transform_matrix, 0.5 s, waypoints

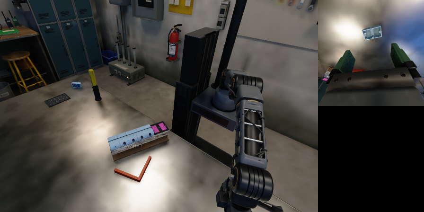R 307 -573 914, -1 0 -100, 52 -85 0, 94. Base. Camera 264 -862 1476, -50 60 -62, 76 65 2
matrix: 0.853 0.522 -0.008 0.307 0.522 -0.853 -0.004 -0.573 -0.009 -0.001 -1.000 0.914; gripper: 0.094
base: 0.000 0.000 0.000

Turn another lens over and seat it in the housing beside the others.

matrix: 0.853 0.522 -0.007 0.306 0.522 -0.853 -0.004 -0.573 -0.008 -0.001 -1.000 0.915
base: 0.008 0.000 0.000
